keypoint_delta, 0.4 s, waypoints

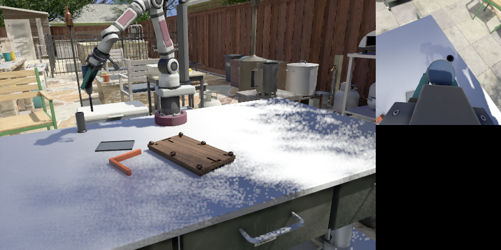R -451 206 1221, -55 83 11, 20 0 98, 34. Camera 444, -1 31 95, 100 3 0

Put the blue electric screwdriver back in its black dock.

R407506567509498564504497496
